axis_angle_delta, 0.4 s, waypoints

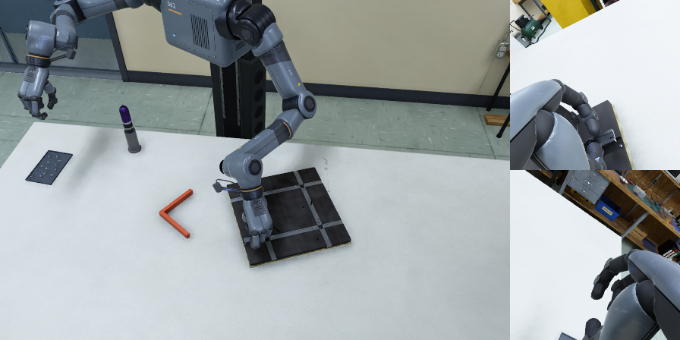R 609 -150 274, 0 1 -100, 95 32 0, 12, tips 17 27 107, 26 66 109, 6 44 74, -13 40 67. L 481 515 39, 5 -5 -100, -47 -88 2, 0, tips 17 -34 108, 25 -58 109, 6 -44 69, -13 -41 61. Base. Camera 1050 944 1087, -55 -41 -73, -59 81 0

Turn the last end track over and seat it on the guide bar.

right gripper: 1.2; thumb: 0.0 0.0 0.0; index: 0.0 0.0 0.0; middle: 0.0 0.0 -0.1; ring: 0.0 0.0 -0.1
left position: 0.0 -0.3 -0.9; rotation: 0.04 0.02 -1.00 0.5; gripper: 0.0; thumb: 0.0 -0.2 -0.1; index: 0.0 0.3 -0.2; middle: 0.0 0.0 0.0; ring: 0.0 0.1 0.1
base: 0.0 0.0 0.0
